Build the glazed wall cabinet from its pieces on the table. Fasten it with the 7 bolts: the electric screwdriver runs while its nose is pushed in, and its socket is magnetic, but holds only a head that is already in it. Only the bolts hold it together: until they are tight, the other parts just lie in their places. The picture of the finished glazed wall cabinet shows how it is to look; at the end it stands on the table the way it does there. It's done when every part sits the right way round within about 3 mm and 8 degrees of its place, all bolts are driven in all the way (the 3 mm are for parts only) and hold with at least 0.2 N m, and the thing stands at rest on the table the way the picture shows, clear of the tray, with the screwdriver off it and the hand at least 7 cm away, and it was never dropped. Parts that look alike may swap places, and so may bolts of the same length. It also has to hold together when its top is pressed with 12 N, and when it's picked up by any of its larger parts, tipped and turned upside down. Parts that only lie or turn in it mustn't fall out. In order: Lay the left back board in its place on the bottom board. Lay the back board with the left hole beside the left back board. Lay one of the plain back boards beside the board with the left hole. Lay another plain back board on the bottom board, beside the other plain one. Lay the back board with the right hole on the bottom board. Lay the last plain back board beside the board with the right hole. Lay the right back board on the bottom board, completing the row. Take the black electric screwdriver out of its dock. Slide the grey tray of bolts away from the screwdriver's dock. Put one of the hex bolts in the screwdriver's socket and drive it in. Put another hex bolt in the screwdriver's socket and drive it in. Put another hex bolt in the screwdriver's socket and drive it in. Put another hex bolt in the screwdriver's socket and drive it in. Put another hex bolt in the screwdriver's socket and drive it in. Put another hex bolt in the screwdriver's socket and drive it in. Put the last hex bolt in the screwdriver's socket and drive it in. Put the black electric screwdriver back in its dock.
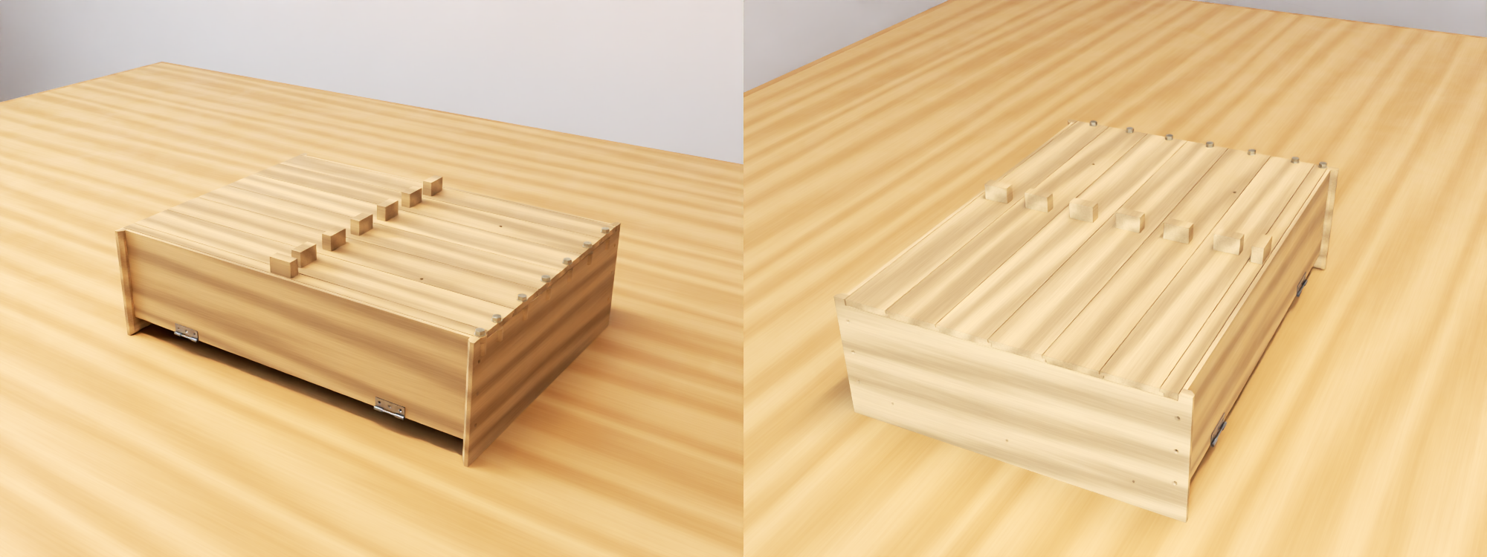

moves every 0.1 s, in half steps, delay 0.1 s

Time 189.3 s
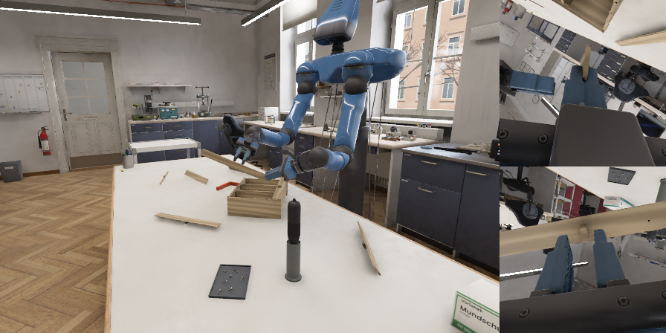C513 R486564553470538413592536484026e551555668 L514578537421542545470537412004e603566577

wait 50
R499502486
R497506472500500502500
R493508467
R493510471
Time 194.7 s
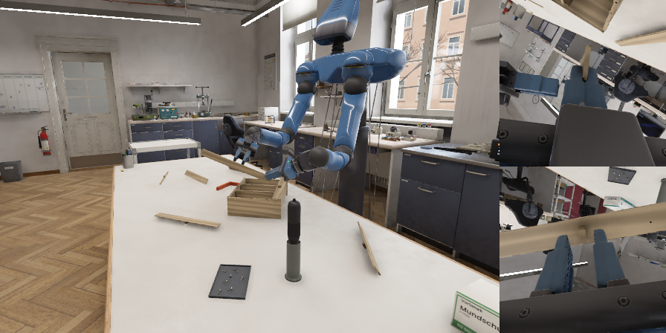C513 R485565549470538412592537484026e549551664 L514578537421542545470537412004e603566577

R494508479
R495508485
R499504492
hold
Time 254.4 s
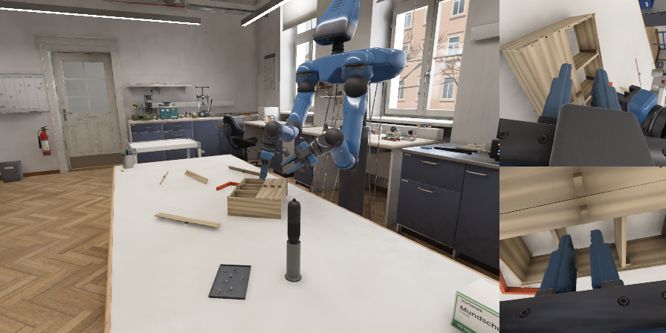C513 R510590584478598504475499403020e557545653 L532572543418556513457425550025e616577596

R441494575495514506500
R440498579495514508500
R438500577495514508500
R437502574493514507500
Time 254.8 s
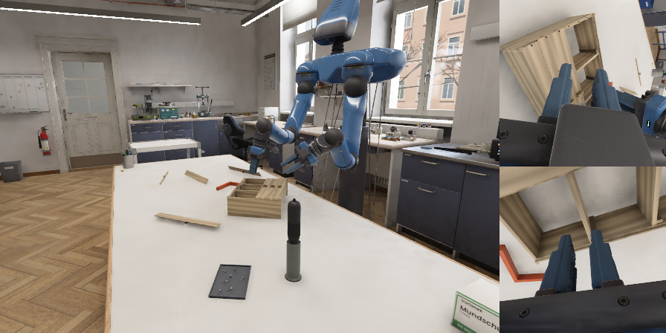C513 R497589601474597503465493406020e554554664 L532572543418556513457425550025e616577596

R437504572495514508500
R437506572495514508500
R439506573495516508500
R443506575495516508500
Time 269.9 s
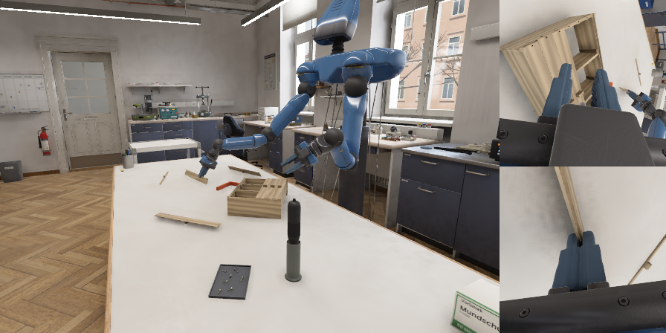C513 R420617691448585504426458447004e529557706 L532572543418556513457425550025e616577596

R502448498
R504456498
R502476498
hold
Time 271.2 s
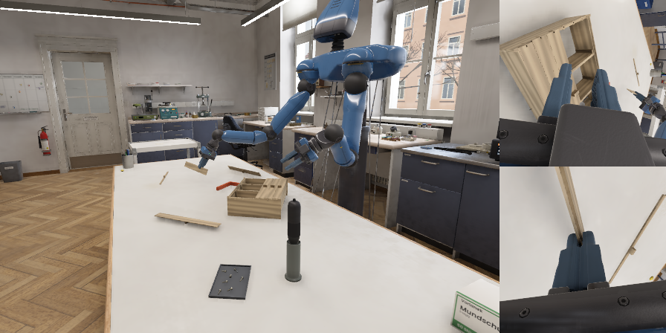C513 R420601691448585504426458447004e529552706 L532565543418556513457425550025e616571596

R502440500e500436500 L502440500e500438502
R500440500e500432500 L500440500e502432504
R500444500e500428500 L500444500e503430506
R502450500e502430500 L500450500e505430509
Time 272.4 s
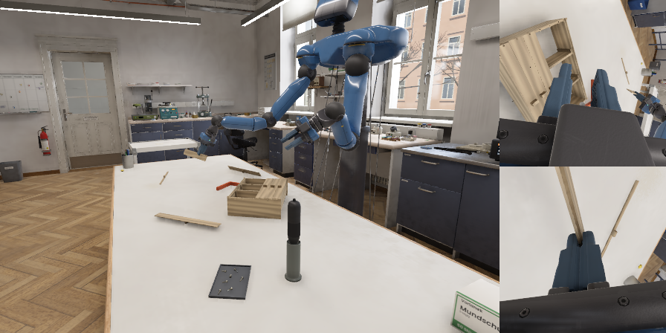C513 R420583691448585504426458447004e529533706 L532547543418556513457425550025e616552596

hold
hold
hold
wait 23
R502492498496502504500 L495500508
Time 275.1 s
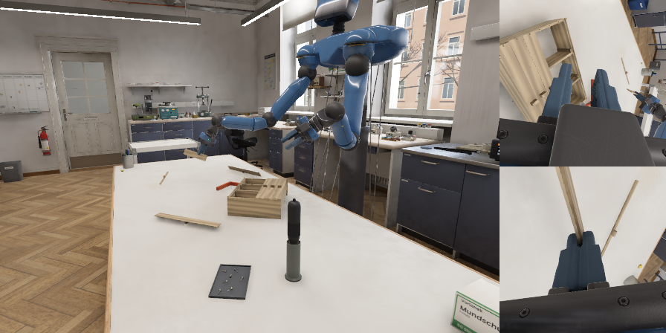C513 R420583691448585504426458447004e529533706 L532547543418556513457425550025e616552596

R505480492487506511500 L484500521500502498500
R511462485472510519500 L470500539502506498500
R518444478457514526500 L454502558504508498500
R527432470447518527500 L443504569504508498500
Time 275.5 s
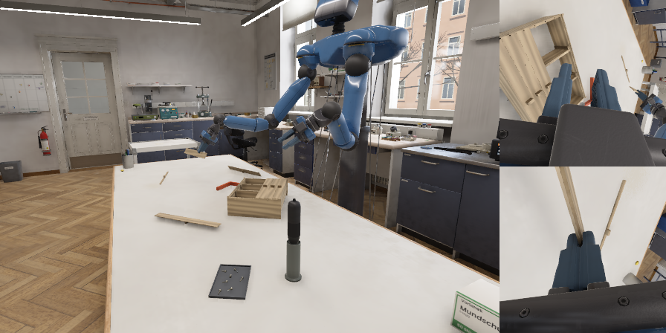C513 R422577688439579495429443459004e537540708 L527547549419557516458425551025e614553598

R536428461441516525500 L439504571504508498500
R543428452438514520500 L439506571504510496500
R549432444436512516500 L439506573504510496500
R556436439435508510500 L439506573506510499500
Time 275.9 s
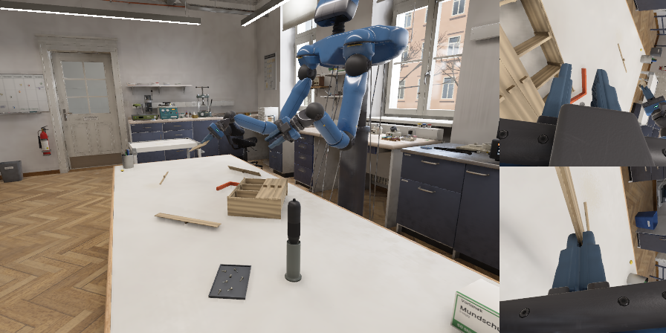C513 R430561680425560473437422499004e551548711 L514548565422558523459424551025e610552601

R558444437433504504500 L441504571506510499500
R560448435434500498500 L441502571504508498500
R563454432434496494500 L439502573504508498500
R563458428435494488500 L439504573504510498500
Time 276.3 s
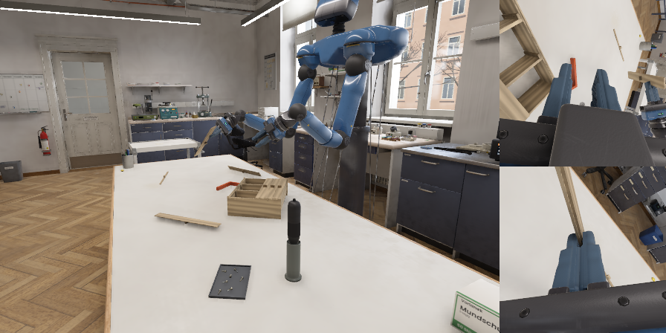C513 R443549666423540450439430538004e563552712 L500550581424558530461423551025e604551602

R564462422437492482500 L441504571504510498500
R560468417440490476500 L448504559504508498500
R558478413442488472500 L464504543504506498500
R554484413445486469500 L480502524
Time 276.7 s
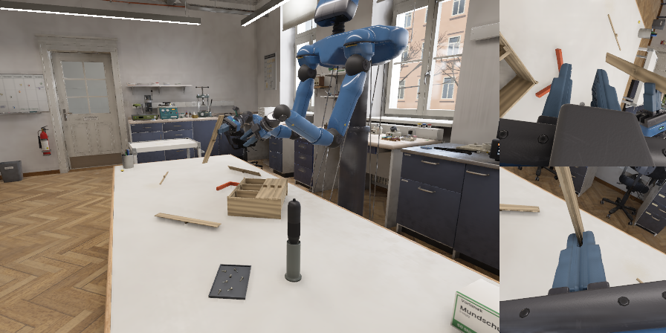C513 R456542648432523431428464559004e569554712 L488551595428558537464422551025e597549604

R551494410447484463500 L491500509
R547502412452484459500
R544514414454484455500
R540522415458486452500
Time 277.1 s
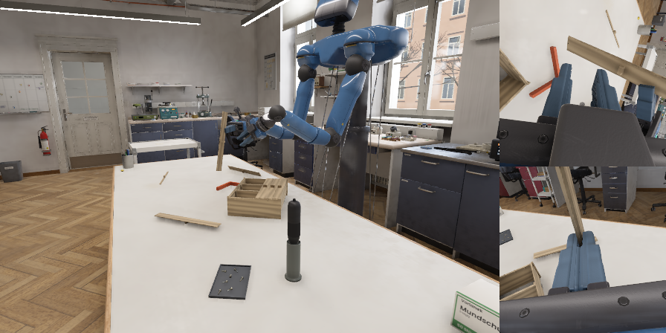C513 R467541629445511417418511556004e570554710 L486551597428558538464422551025e596549604

R532524417463486450500
R525520428470488455500
R515516447479492466500
R509512469488496479500
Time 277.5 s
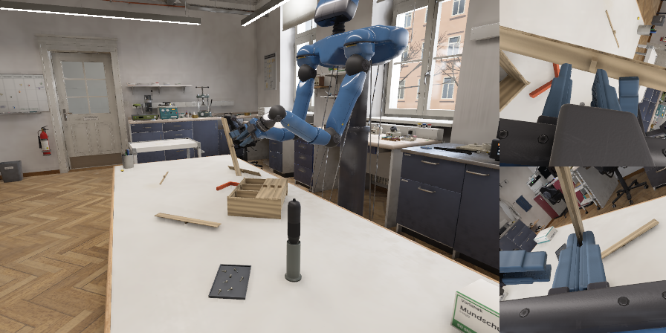C513 R474546612456506410425552541004e567553705 L486551597428558538464422551025e596549604

R505506486495498491500
L502498502
hold
R500498502
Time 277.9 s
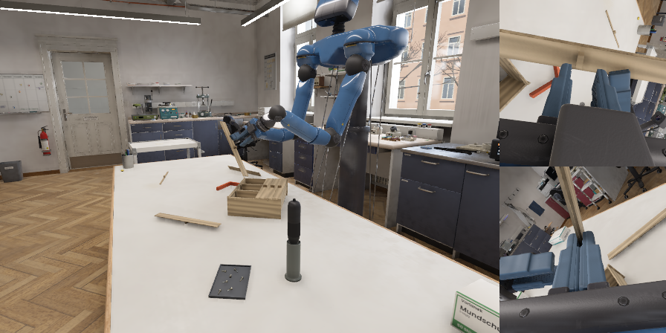C513 R474548609457505410428558537004e567553705 L486551597428558538464422551025e596549604

hold
hold
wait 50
L498502500
L488514503
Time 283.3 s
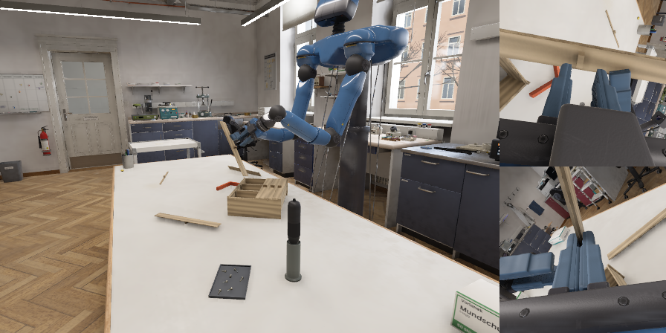C513 R474548609457505410428558538004e567553705 L486551597428558538464422551025e596549604

L475524508
L471524509502500500500
L473520507
L481516506
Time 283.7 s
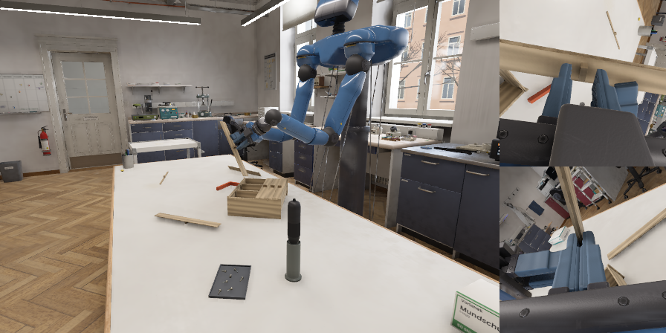C513 R474548609457505410428558538004e567553705 L480556598428558539464421550025e593548604

L487510505
L494504503
hold
hold
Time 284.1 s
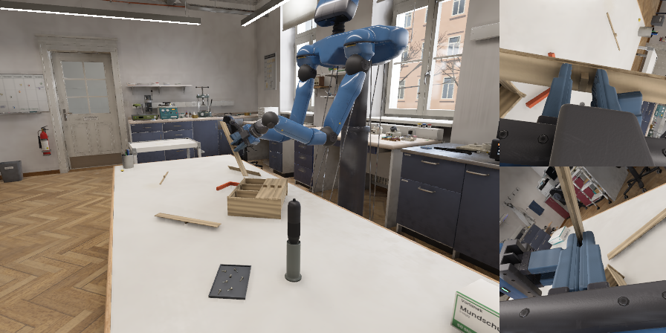C513 R474548609457505410428558538004e567553705 L479558599428558538464421550025e592547604

L502500500500500500474
hold
hold
hold
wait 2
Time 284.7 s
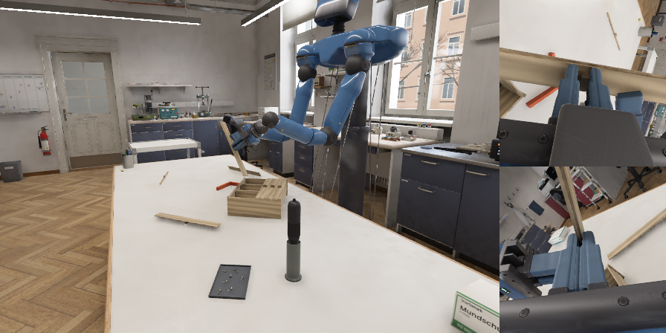C513 R474548609458506410428558538004e567553705 L479558599428558539464421550007e592547604

hold
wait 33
R500498502498500500516
hold
hold
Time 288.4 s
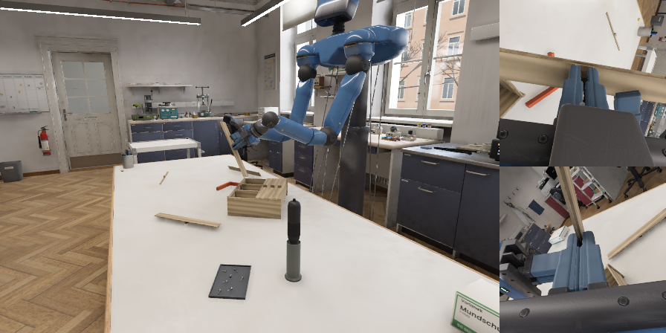C513 R474548609458505410428558537005e567553705 L479558599428558538464421550006e593547604

hold
R503500506
R510498521
R516498540502500500500
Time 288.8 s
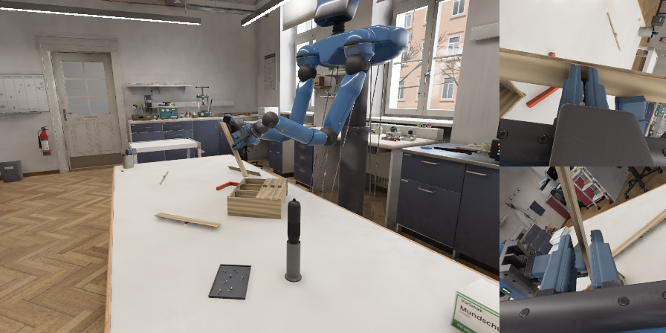C513 R475547610458505410428558537020e568553706 L479558599428558538464421550006e593547604

R521506556506496503500
R524522565514488503500 L504500500498504498500
R524550567526478506500 L511506495491512493500
R522572566535470511500 L519514488481520488500
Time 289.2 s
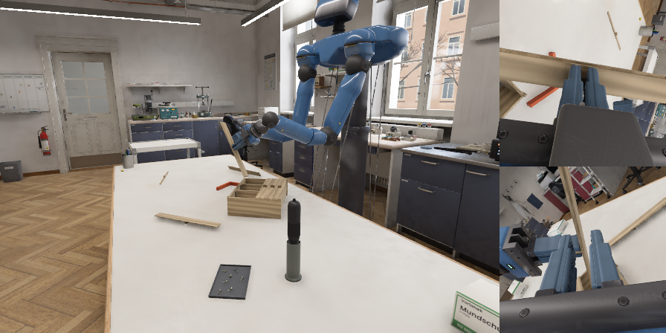C513 R479551623463511408424554537020e573555712 L479558599430559539464423552006e591547604

R522580568539466514500 L530526481471530483500
R523580571541464512500 L538534476466538479500
R521576572545462512500 L542540476464542475500
R519572572545462514500 L542544476462542474500
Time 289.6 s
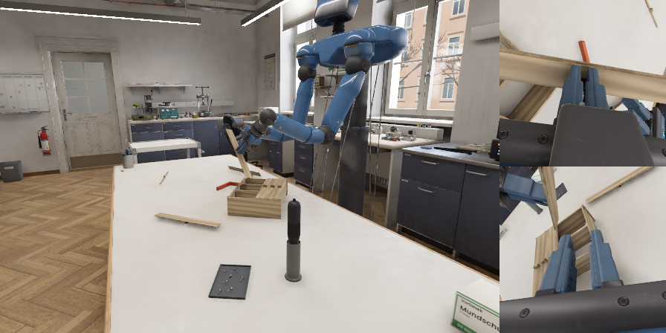C513 R484568638484536408411536529020e570554714 L486564595448576539471441575006e586544601

R519570580547462514500 L541548472460542474500
R520568586549460515500 L543552470460544474500
R518566588549458515500 L545556470460544474500
R516560590549458515504 L545560470462542474500
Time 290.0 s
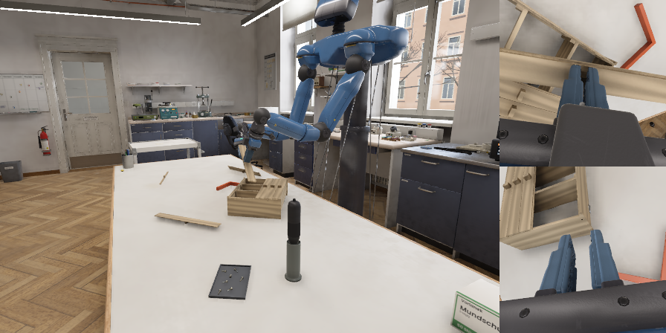C513 R489583656503565424402518511020e565553714 L496576588476593527491470595006e582541601

R515554594551458515500 L541564472462540476500
R515550600553458515500 L537564473466536479500
R512546604553458515500 L526556480475526486500
R512544602553458515497 L515546487485516491500
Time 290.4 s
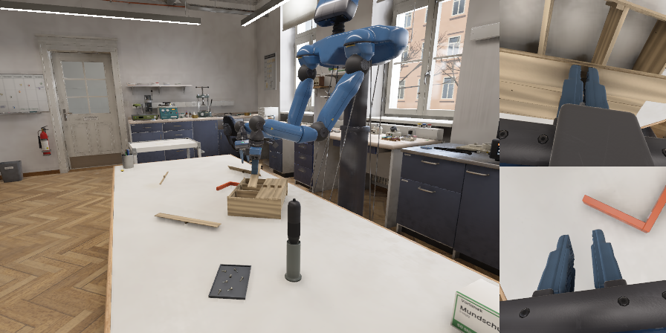C513 R492594677513589456401507485024e563553715 L504589582497600505517495599006e582541604

R513538598553456515500 L509540495492508495500
R511532595551456517500 L504532496
R511524595551456517508 L502516498
R513518596553458515500 L502502500
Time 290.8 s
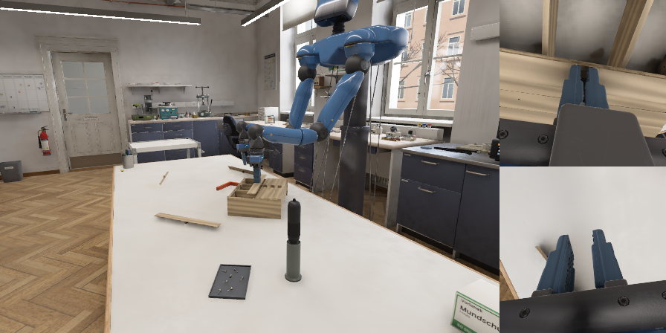C513 R495602698510599495410507457021e568554715 L506598581501600500522499598006e582542604

R511510597553458515500
R507502591547462514500
R504498569535470511500
R500496542525480508500
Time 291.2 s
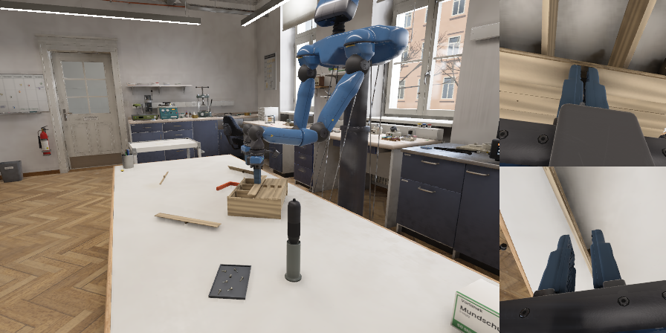C513 R497604718496595531424517437022e578556716 L506598581501600500522499598006e582542604

R498498520514490505500
hold
L500500500
hold
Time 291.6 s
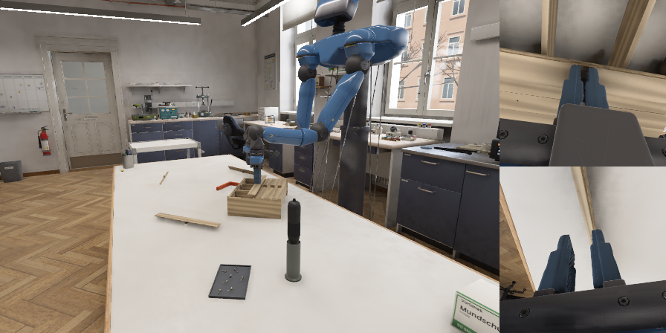C513 R497604722491592538428520433022e580556717 L506598581500600500522499598006e582542604

R500498500
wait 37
L498504502
L492512501
L492514503
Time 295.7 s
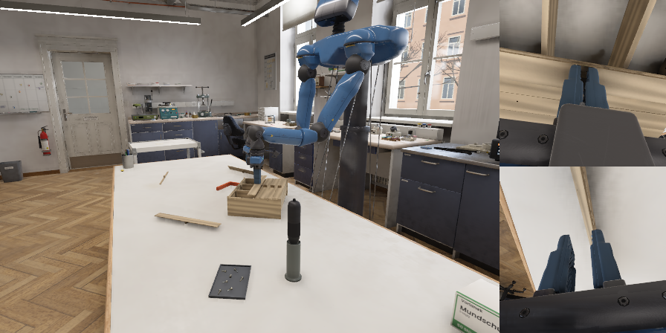C513 R497604722491592538428520433022e580556717 L506598581500600500522499598006e582541604

L496514504
L498512502
L500510502
L502508502
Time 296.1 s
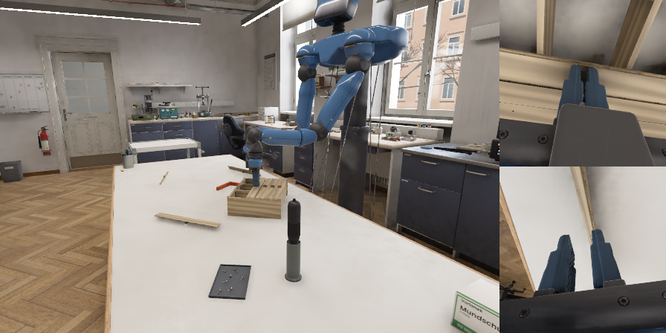C513 R497604722491592538428520433022e580556717 L504601582501600500522500598006e581541604

hold
L502506502500500498500
hold
hold
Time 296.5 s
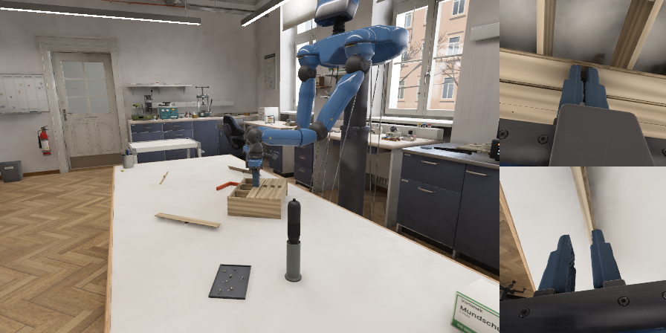C513 R497604722491592538428520433022e580556717 L504601582501600500522500598006e580541604

hold
hold
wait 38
L504502500
L506502499
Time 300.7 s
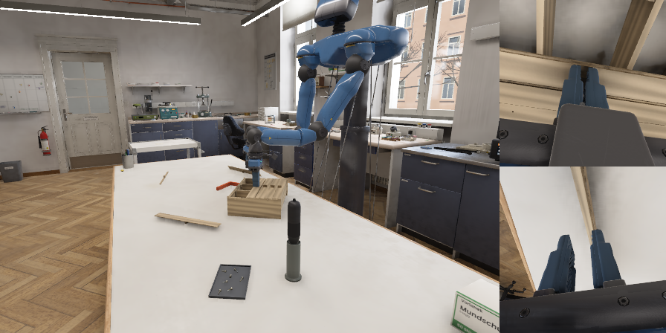C513 R497604722491592538428520433022e580556717 L504601582501600500522500598006e581541604

L508502499
L508502499
hold
L502502498500500500514
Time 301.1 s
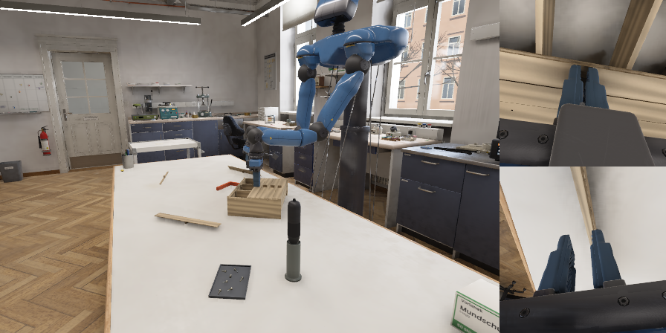C513 R497604722491592538428520433022e580556717 L506601582501600500522500598006e582542604

L502502500500500500513
hold
hold
hold
hold
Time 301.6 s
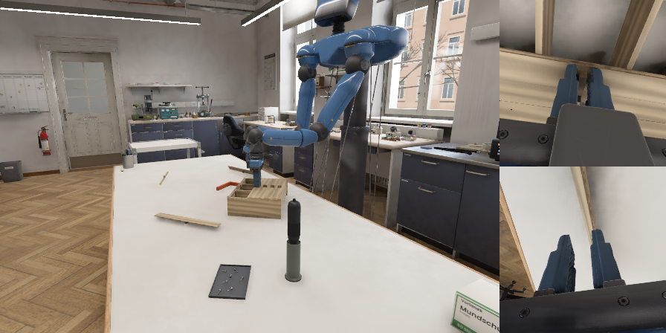C513 R497604722491592538428520433022e580556717 L506602582501600500522500598019e582542604

L500486500
L500464498
L496442496498500502503
L488426495497500506500
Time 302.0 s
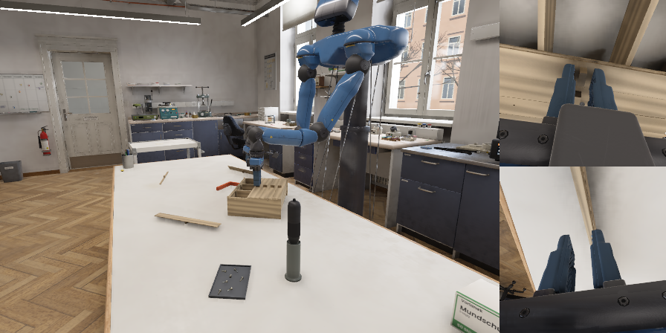C513 R497604722491592538428520433022e580556717 L506597581501600500522500598019e582542604

L482426494497500508506
L481444492497500510500
L484466495497500508500
L492484497500500504500
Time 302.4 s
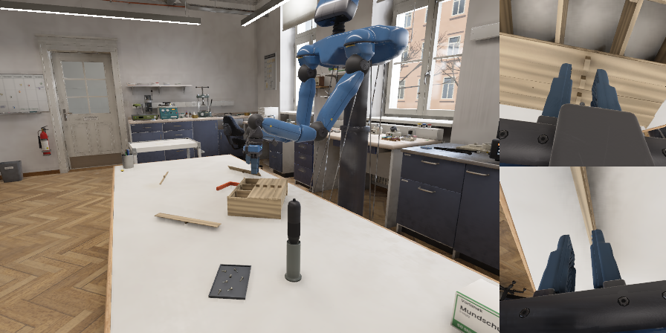C513 R497604722491592538428520433022e580556717 L502583580494600498521503598025e580541604

hold
hold
hold
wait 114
R500502500
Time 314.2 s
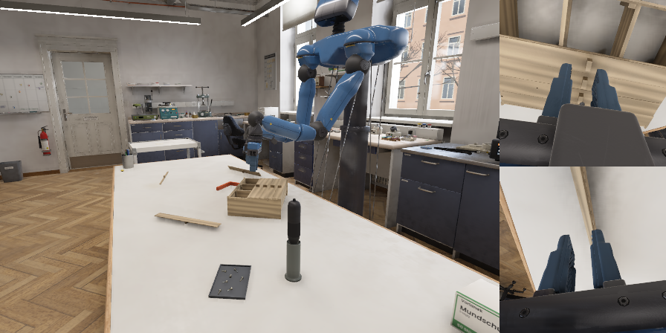C513 R497604722491592538428520433022e580556717 L502582580493600498521504598025e580541604

R500518500500498500500
R498532500500496500500
R498540500500496500500
R498542502
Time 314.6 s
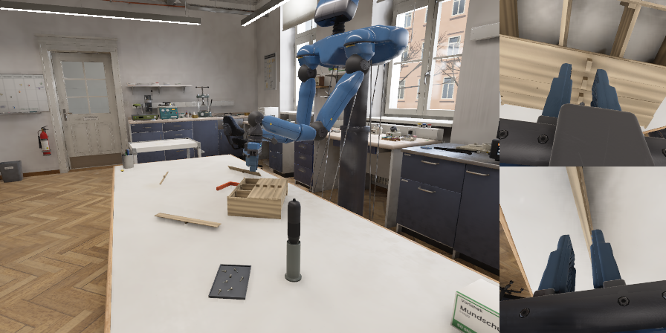C513 R496610722490592538430521432022e581556717 L502582580493600498521504598025e580541604

R498534504500498500500
R498524504
R498518504
R497518506
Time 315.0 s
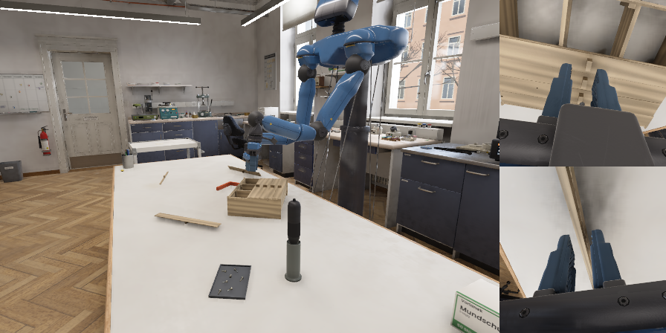C513 R496616723490592538430521431022e580556717 L501582580493600498521504598025e580541604

R497518506
R499514506
R500508504
hold
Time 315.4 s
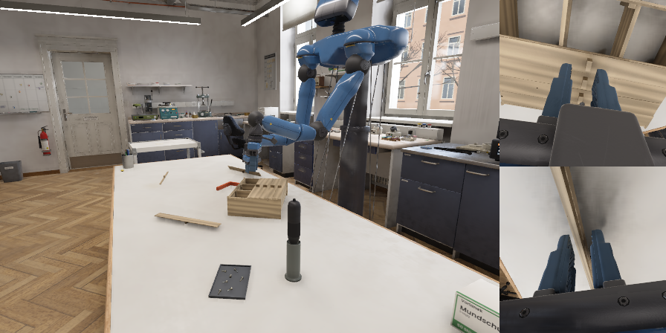C513 R495619724490592538430521431022e580556717 L501582580493600498521504598025e580541604

hold
R502500500500500500478
hold
hold
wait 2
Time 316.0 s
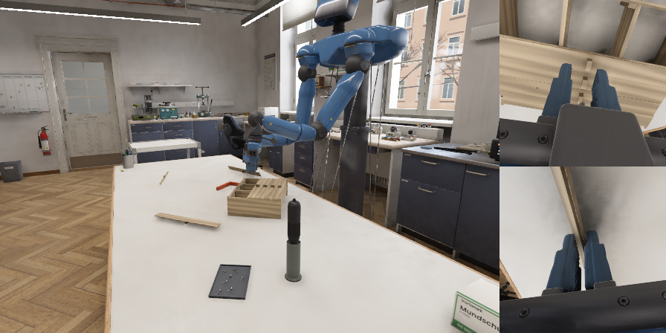C513 R496619724490592538430521431004e580556717 L502582580493600498522504598025e580540604

R498504500
R498500500
R498480500
R498458502
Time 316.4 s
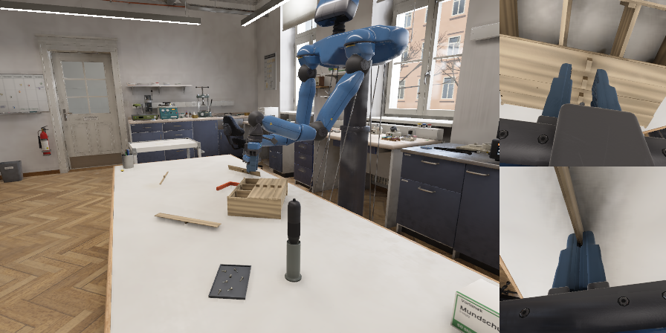C513 R496619724490592538430521431004e580556717 L502582580493600498521504598025e580541604

R502448502
R502454500
R500472500
hold
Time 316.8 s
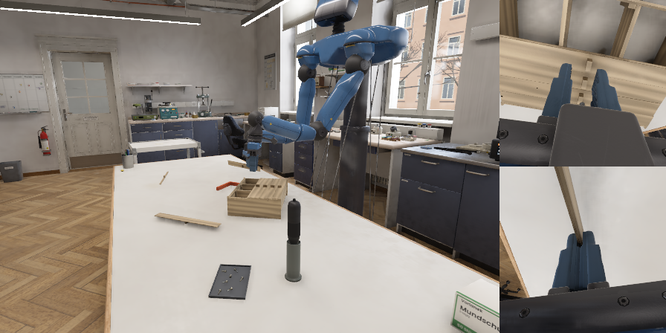C513 R496609724490592537430520431004e580556717 L502582580493600498521504598025e580541604

hold
hold
hold
L502500500
